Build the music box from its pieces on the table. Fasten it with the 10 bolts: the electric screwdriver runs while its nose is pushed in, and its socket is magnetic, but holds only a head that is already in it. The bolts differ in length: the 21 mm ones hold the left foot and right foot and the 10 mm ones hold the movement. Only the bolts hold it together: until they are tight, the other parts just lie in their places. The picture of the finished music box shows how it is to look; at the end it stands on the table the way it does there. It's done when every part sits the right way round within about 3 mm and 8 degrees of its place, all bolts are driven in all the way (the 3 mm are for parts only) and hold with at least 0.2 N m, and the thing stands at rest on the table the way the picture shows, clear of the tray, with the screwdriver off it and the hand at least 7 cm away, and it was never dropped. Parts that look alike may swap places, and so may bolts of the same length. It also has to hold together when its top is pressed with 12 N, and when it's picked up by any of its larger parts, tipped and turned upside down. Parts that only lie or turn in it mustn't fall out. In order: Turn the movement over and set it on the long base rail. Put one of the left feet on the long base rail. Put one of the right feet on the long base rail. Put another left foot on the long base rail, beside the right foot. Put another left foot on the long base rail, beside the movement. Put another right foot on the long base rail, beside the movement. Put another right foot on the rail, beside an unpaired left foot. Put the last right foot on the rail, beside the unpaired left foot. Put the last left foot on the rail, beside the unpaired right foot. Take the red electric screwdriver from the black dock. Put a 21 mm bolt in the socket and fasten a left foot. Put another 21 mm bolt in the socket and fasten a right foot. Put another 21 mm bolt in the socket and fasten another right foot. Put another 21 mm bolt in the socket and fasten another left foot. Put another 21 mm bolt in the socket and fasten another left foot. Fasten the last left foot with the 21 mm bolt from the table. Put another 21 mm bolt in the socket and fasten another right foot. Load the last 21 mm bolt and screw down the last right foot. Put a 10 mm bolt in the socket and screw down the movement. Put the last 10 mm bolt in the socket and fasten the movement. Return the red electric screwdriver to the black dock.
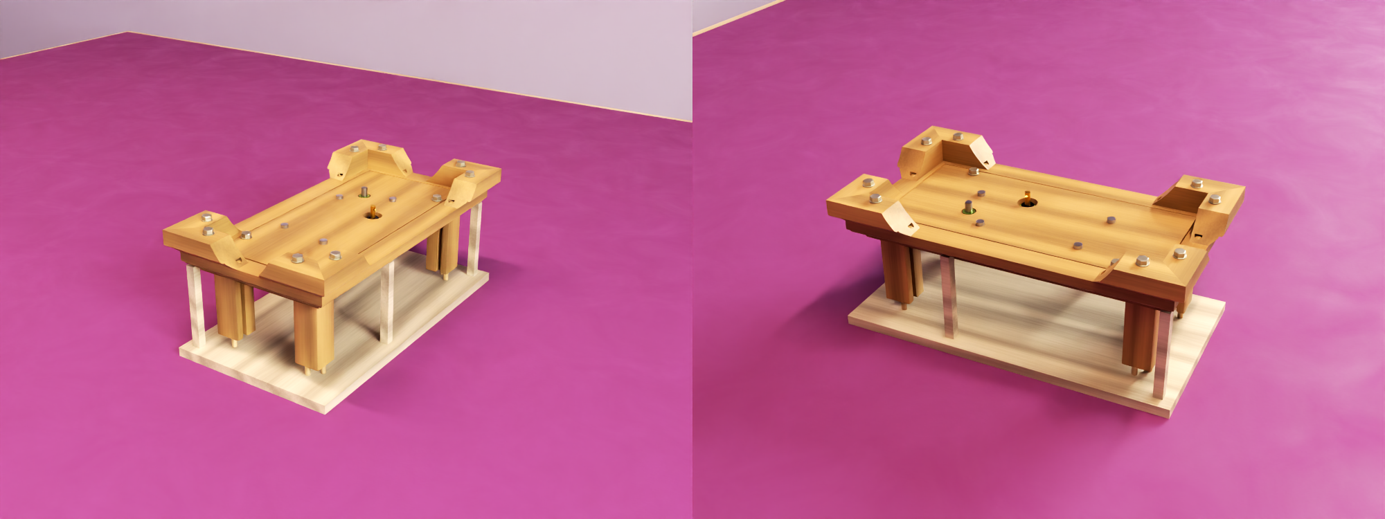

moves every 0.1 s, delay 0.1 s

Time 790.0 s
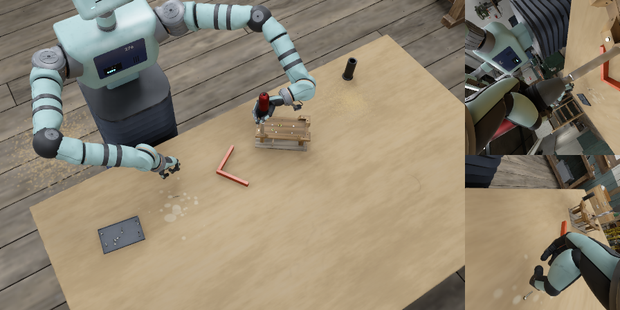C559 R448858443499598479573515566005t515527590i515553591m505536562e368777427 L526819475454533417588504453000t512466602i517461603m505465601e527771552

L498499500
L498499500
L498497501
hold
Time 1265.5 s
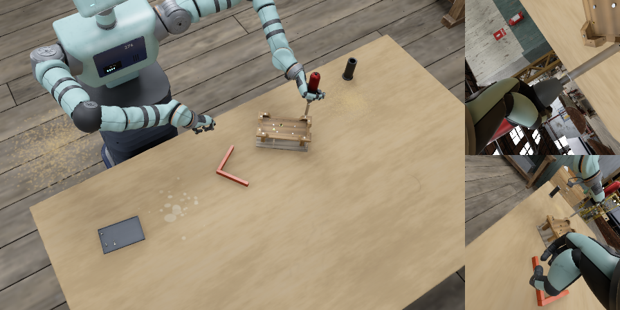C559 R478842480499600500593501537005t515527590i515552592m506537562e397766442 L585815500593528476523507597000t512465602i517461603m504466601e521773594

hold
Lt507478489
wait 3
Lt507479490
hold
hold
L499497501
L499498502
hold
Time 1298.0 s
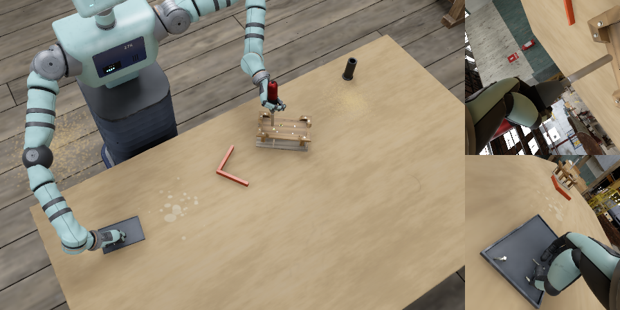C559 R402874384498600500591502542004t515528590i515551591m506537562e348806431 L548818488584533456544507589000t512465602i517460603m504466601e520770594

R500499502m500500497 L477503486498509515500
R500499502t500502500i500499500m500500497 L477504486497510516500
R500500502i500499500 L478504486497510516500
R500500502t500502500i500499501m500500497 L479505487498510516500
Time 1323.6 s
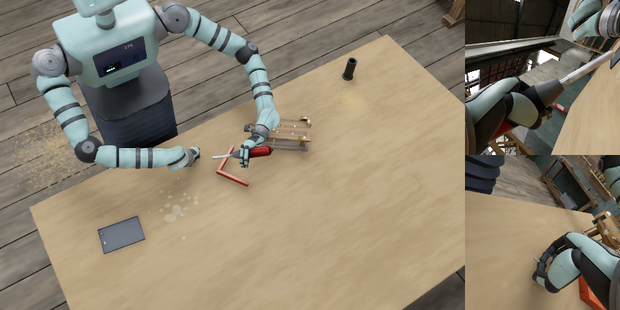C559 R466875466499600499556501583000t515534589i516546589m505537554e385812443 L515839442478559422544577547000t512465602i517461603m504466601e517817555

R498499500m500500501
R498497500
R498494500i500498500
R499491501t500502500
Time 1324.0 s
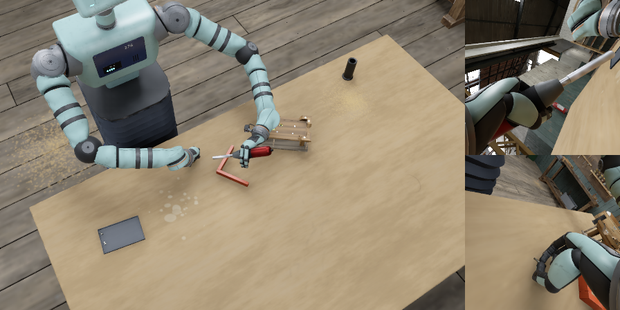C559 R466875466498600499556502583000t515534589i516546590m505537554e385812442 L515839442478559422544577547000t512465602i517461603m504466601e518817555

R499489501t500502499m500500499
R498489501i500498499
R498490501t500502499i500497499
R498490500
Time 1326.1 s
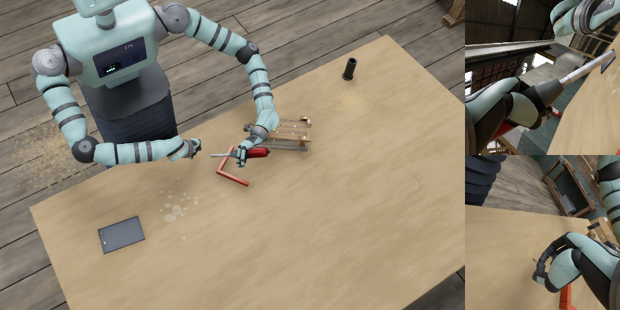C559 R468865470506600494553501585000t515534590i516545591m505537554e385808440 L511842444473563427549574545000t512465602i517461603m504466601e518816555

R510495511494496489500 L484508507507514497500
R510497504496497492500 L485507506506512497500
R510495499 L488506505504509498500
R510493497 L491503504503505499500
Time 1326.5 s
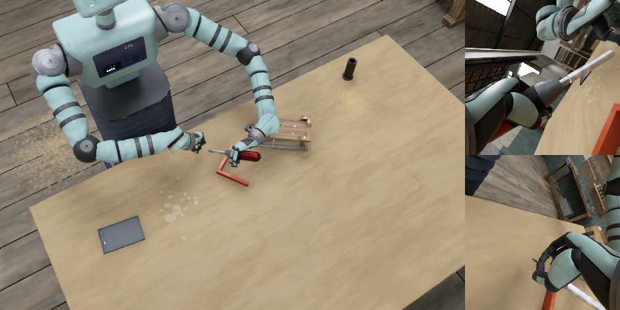C559 R474863473520597487549502587000t515534590i516545591m505537554e385808441 L505847447463569438560569541000t512465602i517461603m504466601e519813551

R509492496
R505493497 L498497501
R501496499
hold
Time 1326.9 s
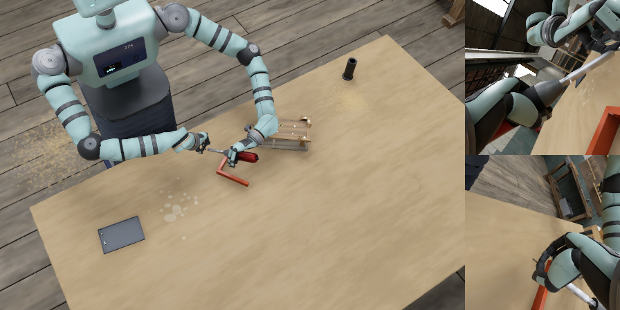C559 R478861472520597487549502587000t515534590i516545591m505537554e389807442 L504848447462570440561568540000t512465602i517461603m504466601e519813550

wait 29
Lt506480491
hold
hold
hold
hold
hold
hold
hold
R499498500498500501500
R499498500495502502500
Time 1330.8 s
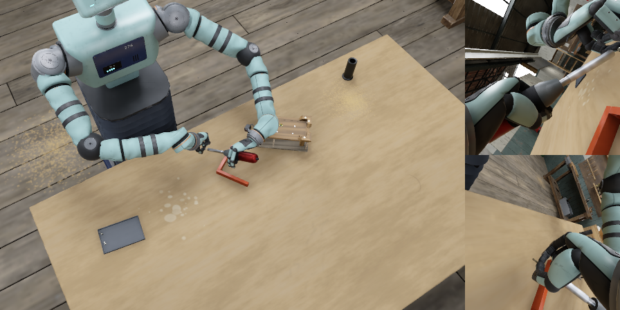C559 R478861472520597487549502587000t515534590i516545591m505537554e389807442 L503848447462570440561568540000t512465602i517461603m504466601e519813550

R500497500493504504500e511485500
R501496500490504506500
R501496500488505506500
R501495501488505506500 Lt505480491
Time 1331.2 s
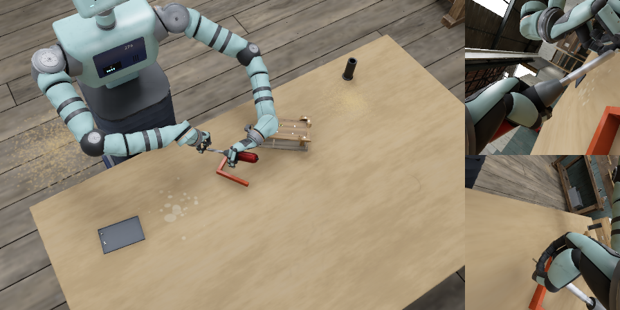C559 R478860471512596474553517583000t515534590i516545591m505537554e393801442 L503848447462570440561568540000t512465602i517461603m504466601e519813550

R500496501490505506500
R499498501492504505500
R499498501494502503500
hold
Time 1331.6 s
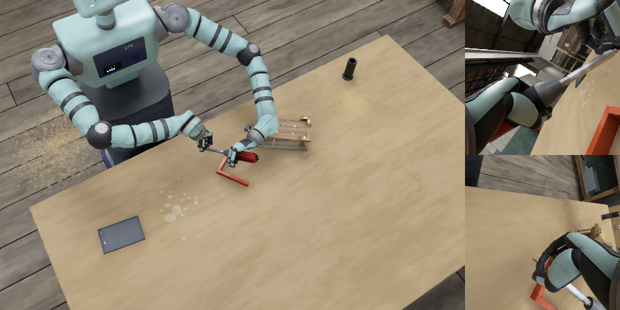C559 R479860470502592460556532576000t515534590i516545591m505537554e399794445 L504848447462570440561568540000t512465602i517461603m504466601e519813550

hold
hold
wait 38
R498498500502499499500
R498498500504498498500
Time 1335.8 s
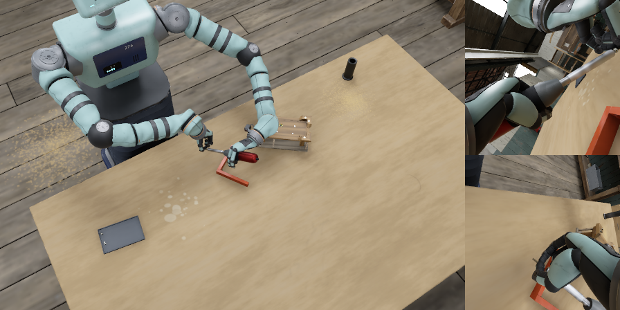C559 R479859471501591459556533576000t515534590i516545591m505537554e400793446 L503848447462570440561568540000t512465602i517461603m504466601e519813550

R499498500504498497500
R499498500503498498500
R500497500502499499500
R501497499
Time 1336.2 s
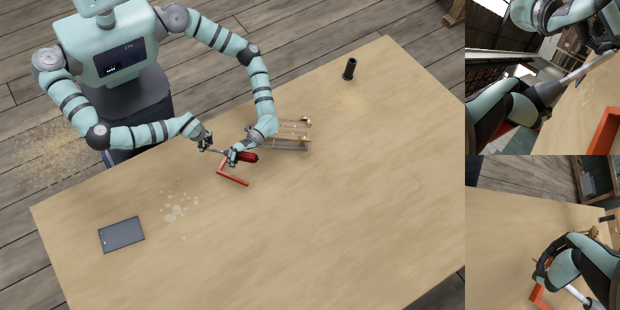C559 R479859471505593464555528579000t515534590i516545591m505537554e398795444 L503848447462570440561568540000t512465602i517461603m504466601e519813550

R500497500
R500497500
R500497499
R500498499
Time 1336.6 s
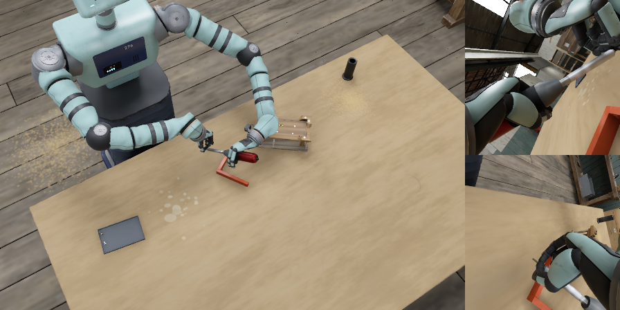C559 R480859470505593465555527579000t515534590i516545591m505537554e398795445 L504848447462570440561568540000t512465602i517461603m504466601e519813550

hold
R499498501
hold
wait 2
L498497501500500499500
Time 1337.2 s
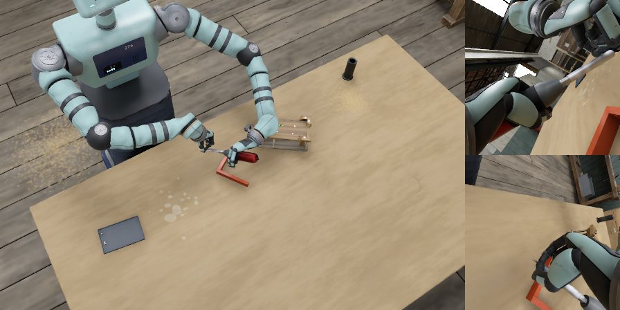C559 R480859470505593465555527579000t516534590i516545591m505537554e399795445 L503848447462570440561568540000t512465602i517461603m504466601e519813550

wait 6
Rt500503499
hold
hold
hold
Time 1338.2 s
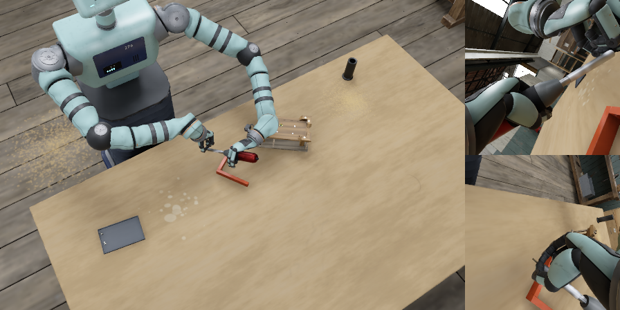C559 R480859470505593465555527579000t516534590i516545591m505537554e399795445 L503848447462570440561568540000t512465602i517461603m504466601e519813550

hold
hold
hold
hold
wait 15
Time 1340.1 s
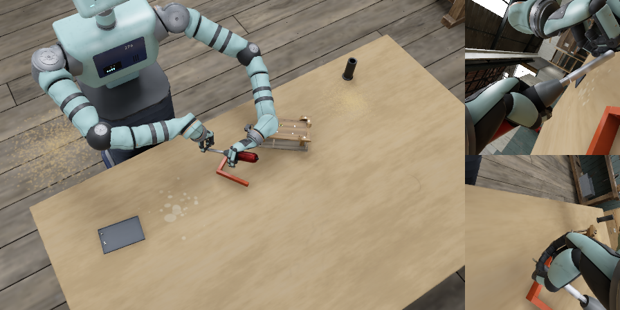C559 R480859470505593465555527579000t516534591i516545591m505537554e399795445 L503848447462570440561568540000t512465602i517461603m504466601e519813550

hold
hold
hold
hold
hold
hold
hold
hold
hold
hold
hold
hold
hold
hold
hold
hold
hold
hold
hold
hold
hold
hold
Rt499503498
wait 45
Rt500503499
R498499500t500501499i500498499
Rt500499500i500501500
hold
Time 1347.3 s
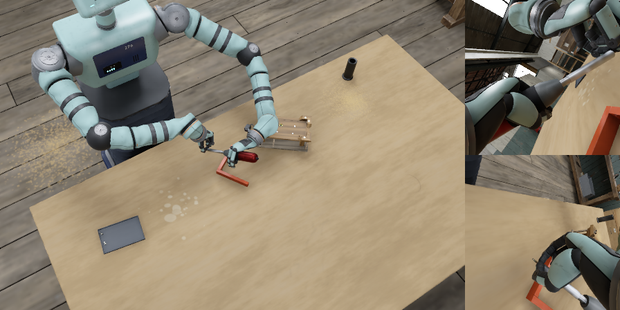C559 R480859470505593465555527579000t515534590i516545591m505537554e399795445 L503848447462570440561568540000t512465602i517461603m504466601e519813550

Rt500498500i500502500 Lt506479491
Rt500497500i500503500
Rt500496500i500504500
Rt500495500i499505500m500499504
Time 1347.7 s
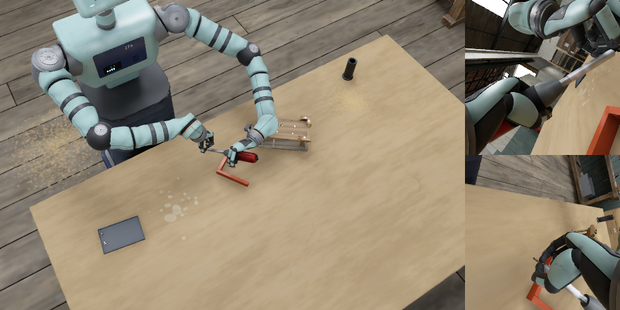C559 R480859470505593465555527579000t515531590i516547591m505537554e399795445 L503848447462570440561568540000t512465602i517461603m504466601e519813550

Rm500500505
Ri499503501m500500505
Rm500500505
R498493502 L503495498
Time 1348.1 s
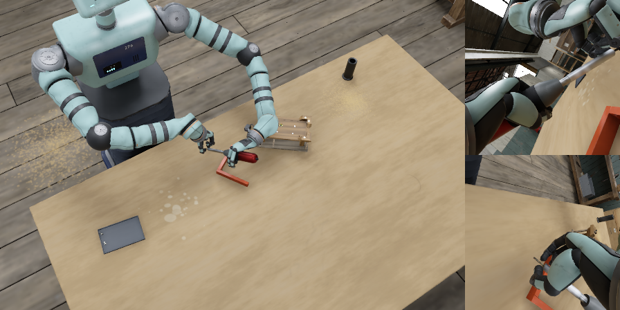C559 R480859470505593465555527579005t515527590i515552591m505537559e399796445 L503848447462570440561568540000t512465602i517461603m504466601e519813550

R498486505 L509491495
R498481505500497500500m500500501 L515486493500499497500
R497479505500492500500 L521481493499497493500
R497480504500488500500 L528477497498495489500
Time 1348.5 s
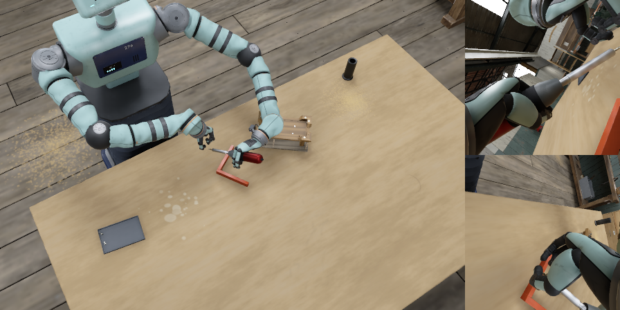C559 R480853471507593465552527581005t515527590i515552592m505536562e399793444 L509845444464571439563566541000t512465602i517461603m504466601e519811547

R498482502500485500500 L535472503497493486500
R498483501500483500500 L539470509497492485500
R498482500500483500500 L539470514498492484500
R498483500500484500500 L538471517498492484500
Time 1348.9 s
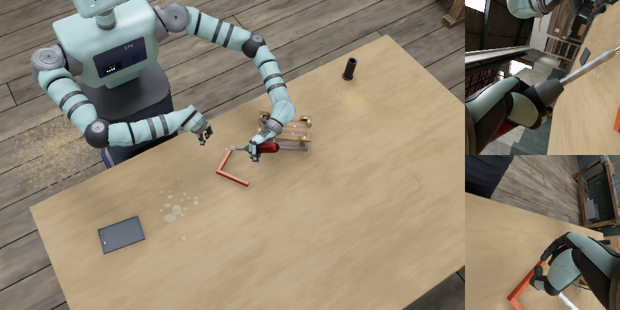C559 R480846472515593467531527591005t515527590i515552592m505536562e399790444 L526834446486573433571555545000t512465602i517461603m504466601e523802550

R498485499500487500500 L538471518497493485500
R498489499500492500500 L537473519497493485500
R498494500 L536474520498493485500
L536474521498492485500
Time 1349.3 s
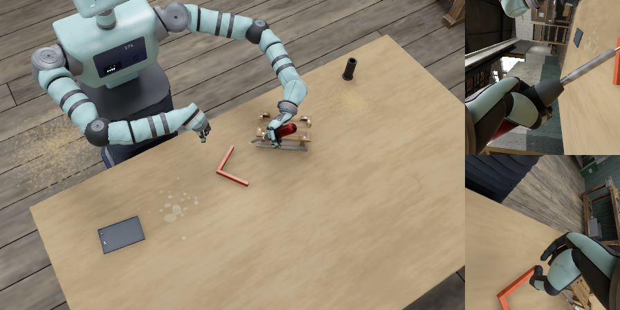C559 R480841472520593470516527595005t515527590i515552592m505536562e400789444 L545823454510570430576540551000t512465602i517461603m504466601e526793559

L537476521497492485500
L537478522497492485500
L536479524497492484500
L534481524497492484500
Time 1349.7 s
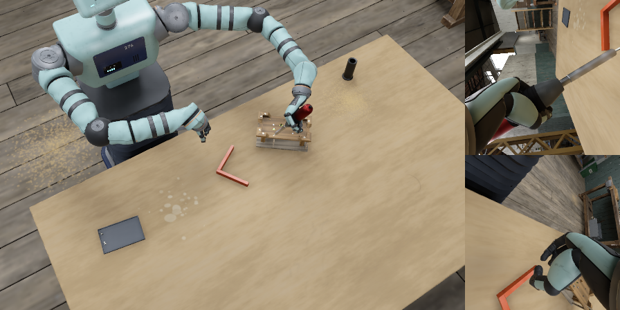C559 R480841472520593470516527595005t515527590i515552592m505536562e400788444 L563813463534562429577525559000t512465602i517461603m504466601e527786567

L532485523497492484500
L529491521497492484500
L526496518497491484500
L519503513498492486500
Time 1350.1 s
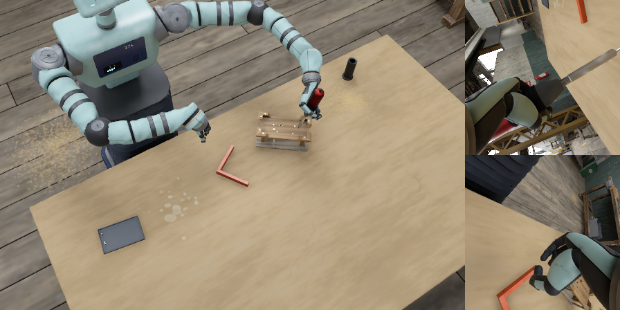C559 R480841472520593470516527595005t515527590i515552592m505536562e400788444 L579808472556547432574509567000t512465602i517461603m504466601e527784574

L510511507498494488500
L503515503499496493500
L499515502500498497500
L497510501
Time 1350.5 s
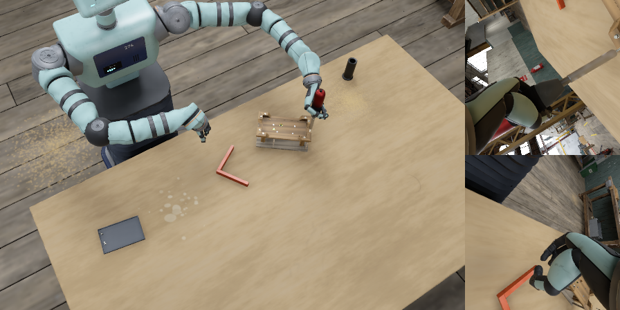C559 R480841472519593470516527595005t515527590i515552592m505536562e400789444 L584813475567536435569501572000t512465602i517461603m504466601e526788577

hold
hold
L498497501500500501500
hold
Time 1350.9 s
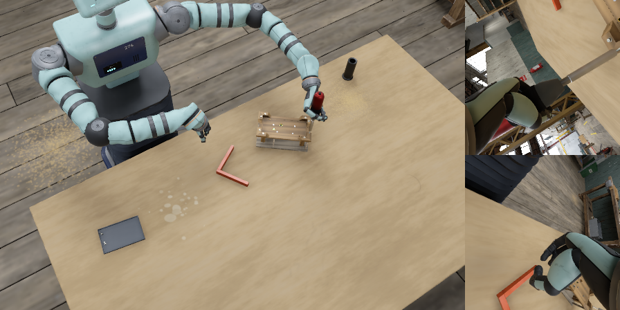C559 R480841472520593470516527595005t515527590i515552592m505536562e400788444 L584816475568535435569500572000t512465602i517461603m504466601e526790577

hold
hold
hold
hold
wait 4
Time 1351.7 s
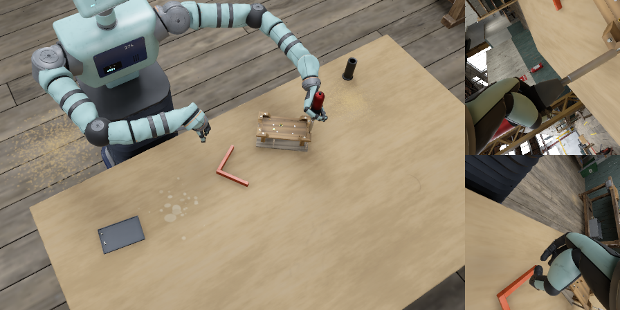C559 R480841472520593470516527595005t515527590i515552592m505536562e400788444 L584816475567536435569501572000t512465602i517461603m504466601e526791577

hold
hold
hold
hold
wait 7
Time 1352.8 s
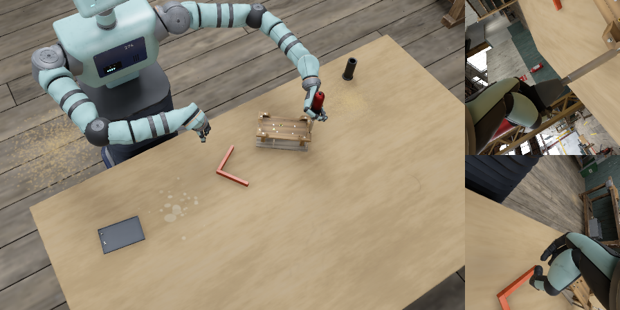C559 R480841472520593470516527595005t515527590i515552592m505536562e400788444 L584816475567536435569501572000t512465602i517461603m504466601e526791577

Li498522486
hold
hold
hold
Li498523485
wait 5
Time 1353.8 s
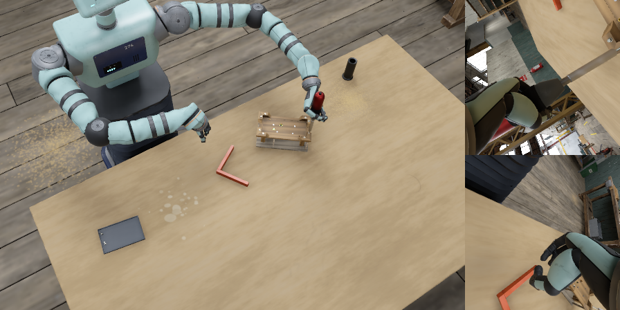C559 R480841472520593470516527595005t515527590i515552592m505536562e400788444 L584816475567536435569501572000t513465602i517460603m504466601e526791577

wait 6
Lt505479491
hold
L497496501499500501500
L497496502498500501500
L496496502497500501500
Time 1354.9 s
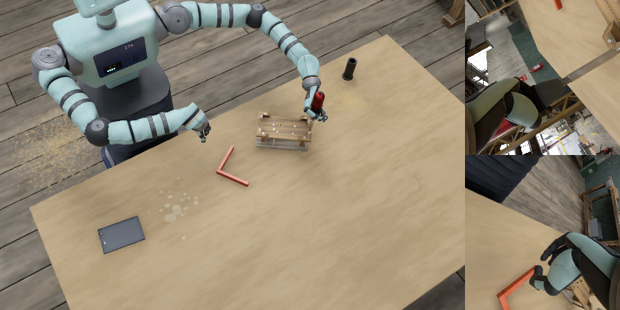C559 R480841472520593470516527595005t515527590i515552592m505536562e400788444 L584815475567536435569502572000t513465602i517460603m504466601e525791577

hold
L497496501499500500500
hold
L498497501
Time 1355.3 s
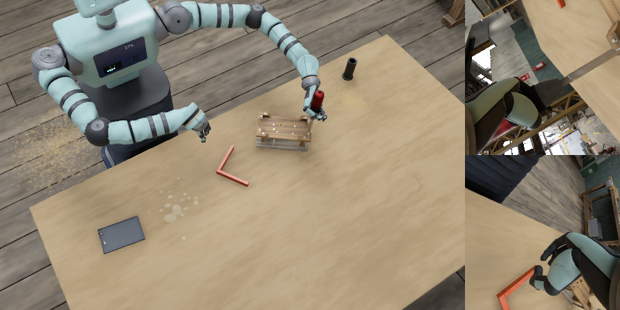C559 R480841472520593470516527595005t515527590i515552592m505536562e400788444 L583815476567534434569505572000t513465602i517460603m504466601e525792578

hold
hold
hold
hold
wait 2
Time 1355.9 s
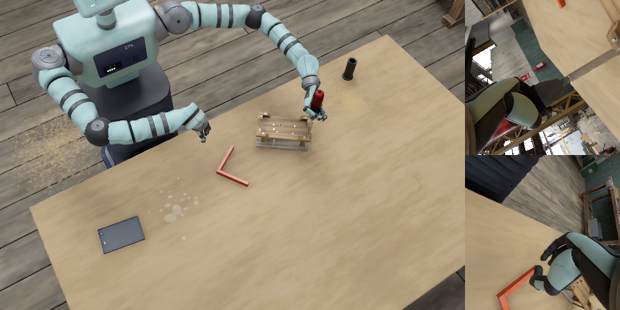C559 R480841472520593470516527595005t515527590i515552592m505536562e400788444 L583815476567534434569505572000t513465602i517460603m504466601e525792578

hold
hold
hold
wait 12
Lt505480491
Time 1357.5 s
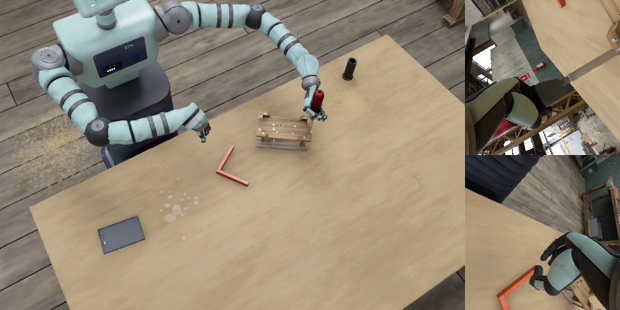C559 R480841472520593470516527595005t515527590i515552592m505536562e400788444 L583815476567534434569505572000t513465602i517460603m504466601e525792578

hold
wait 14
Lt504480491
L498497500
L499498500i498523484
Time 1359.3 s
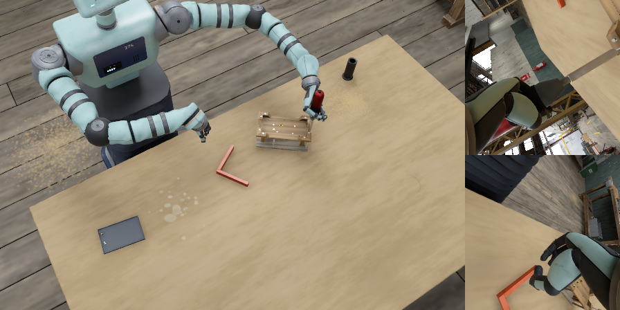C559 R480841472520593470516527595005t515527590i515552592m505536562e400788444 L583815476567534434569505572000t512465602i517460603m504466601e525792578

hold
L498498501
L498498501t505480491i498522485
L498498500
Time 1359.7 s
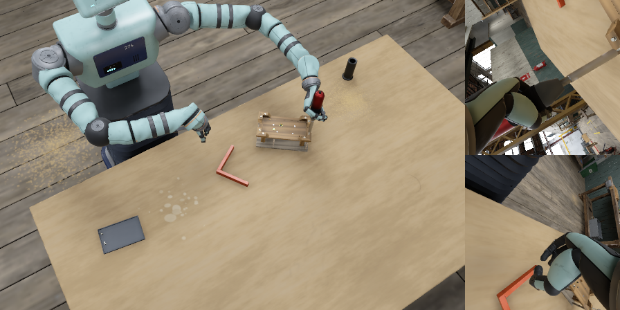C559 R480841472519593470516527595005t515527590i515552592m505536562e400788444 L584815475567534434569505572000t512465602i517461603m504466601e525793578

L498499500
hold
L498498501
L498499501
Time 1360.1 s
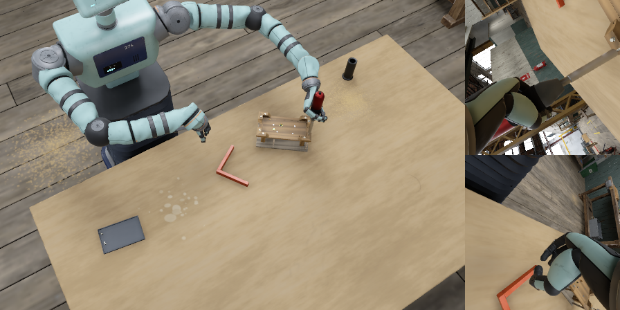C559 R480841472520593470516527595005t515527590i515552592m505536562e400788444 L584816475567534434569505572000t512465602i517461603m504466601e525793577

L498500501
L498497501
hold
hold
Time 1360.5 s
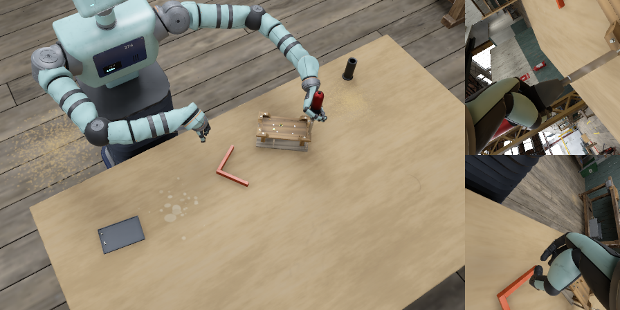C559 R480841472520593470516527595005t515527590i515552592m505536562e400789444 L584816475567534434569505572000t512465602i517461603m504466601e525793577

hold
hold
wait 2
L498496501
L498494501
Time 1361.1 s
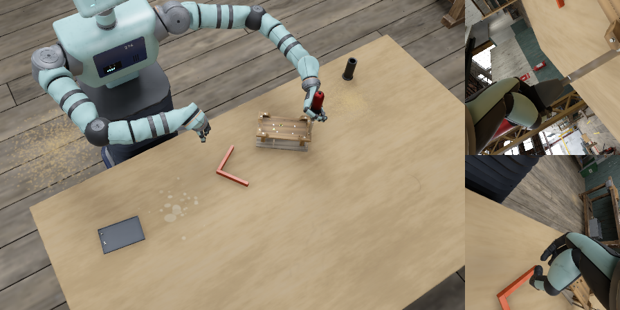C559 R480841472520593470516527595005t515527590i515552592m505536562e400789444 L584816475567534434569505572000t512465602i517461603m504466601e525793577

hold
hold
hold
hold
